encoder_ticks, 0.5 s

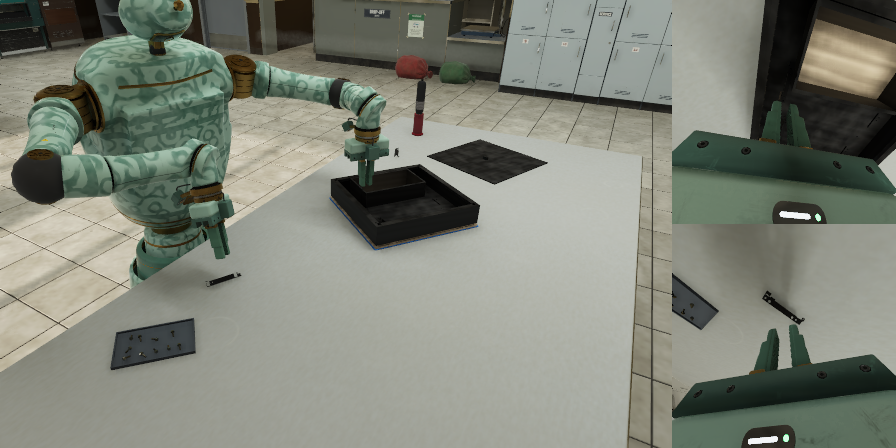R joints 98 33 -99 121 96 -105 89, 478 -119 833, 31 -8 -95, -52 82 -24, 16. L joints 81 56 -64 100 122 -124 -122, 526 325 872, 0 0 -100, 42 91 0, 10. Torso joints 224. Base. Camera 1258 -586 1407, -59 64 -50, 73 68 0
3167,2424,923,3423,3136,853,3064,16,2969,2683,1324,3180,3439,636,662,10,224,0,0,2048

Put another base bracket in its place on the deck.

3161,2423,1004,3288,3351,850,2523,16,2969,2683,1324,3181,3438,636,662,10,224,0,0,2048
